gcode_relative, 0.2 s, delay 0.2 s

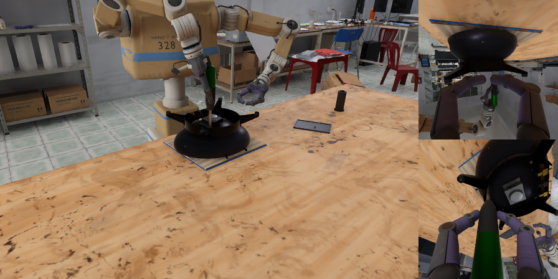R 499 -62 213, 11 29 -95, -94 34 0, 26, tips 0 -22 146, 0 21 146. L 368 164 113, 39 -84 -38, 90 43 0, 6, tips 0 11 131, 0 -11 131. Base. Camera 1399 -517 542, -81 41 -43, 45 89 0

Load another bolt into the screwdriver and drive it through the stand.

T1 G91 G1 X-0.2 Y-0.4 Z-3.1 A0.0 B0.0 C0.0 S11.6
T2 G91 G1 X0.0 Y0.0 Z0.0 A0.0 B0.0 C0.0 S6.2
